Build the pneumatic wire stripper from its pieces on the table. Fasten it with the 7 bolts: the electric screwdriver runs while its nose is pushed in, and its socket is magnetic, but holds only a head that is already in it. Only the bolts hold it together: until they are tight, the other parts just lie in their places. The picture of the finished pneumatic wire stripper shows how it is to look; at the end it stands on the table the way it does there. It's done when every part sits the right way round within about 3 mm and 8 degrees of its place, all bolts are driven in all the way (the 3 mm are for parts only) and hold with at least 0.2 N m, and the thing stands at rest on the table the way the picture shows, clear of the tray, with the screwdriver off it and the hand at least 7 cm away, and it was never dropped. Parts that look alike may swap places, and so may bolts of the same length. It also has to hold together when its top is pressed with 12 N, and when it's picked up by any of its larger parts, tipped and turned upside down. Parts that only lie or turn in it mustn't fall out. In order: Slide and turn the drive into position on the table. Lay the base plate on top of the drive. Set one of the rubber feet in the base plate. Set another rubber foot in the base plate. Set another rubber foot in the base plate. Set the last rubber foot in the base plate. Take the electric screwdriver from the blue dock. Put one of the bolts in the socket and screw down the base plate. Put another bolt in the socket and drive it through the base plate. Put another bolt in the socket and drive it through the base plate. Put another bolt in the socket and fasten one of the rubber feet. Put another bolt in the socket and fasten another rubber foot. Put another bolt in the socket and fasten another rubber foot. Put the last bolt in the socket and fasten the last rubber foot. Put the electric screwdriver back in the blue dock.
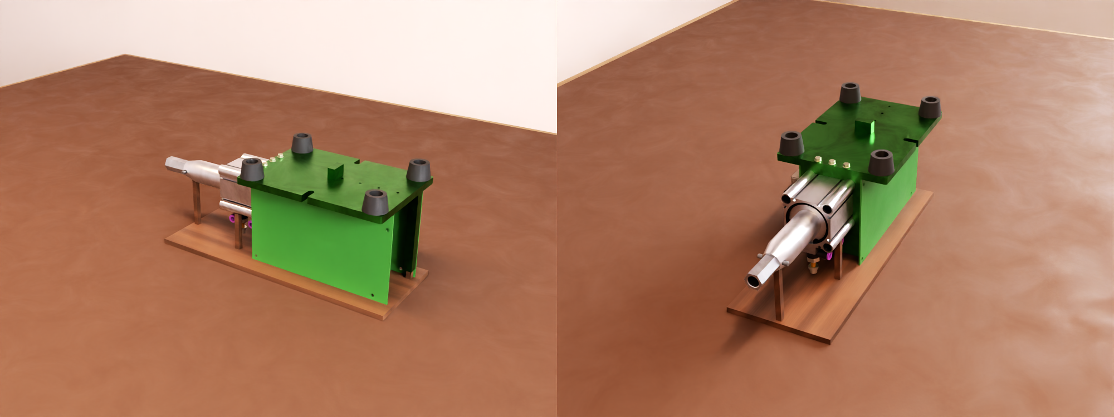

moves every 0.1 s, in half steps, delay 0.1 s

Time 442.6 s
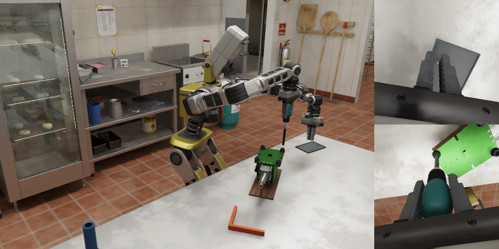C522 R609635605500600500428500430034e546598576 L664690663495598482437510577010e630637735

L511518506523456497500
L506512504514472496500
L503506503507486497500
hold
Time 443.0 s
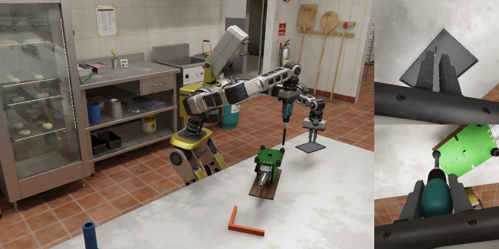C522 R609635605500600500428500430034e546598576 L666695664500600499414500552010e631636728

hold
hold
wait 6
L498500501500498500500
hold
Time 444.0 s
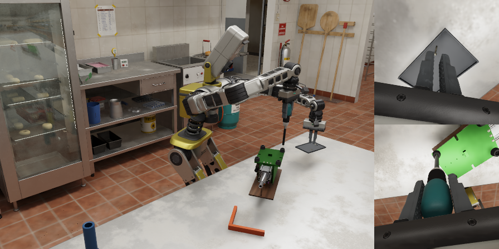C522 R609635605500600500428500430034e546598576 L666695664500600500413500550010e631636727

L500500500
hold
hold
hold
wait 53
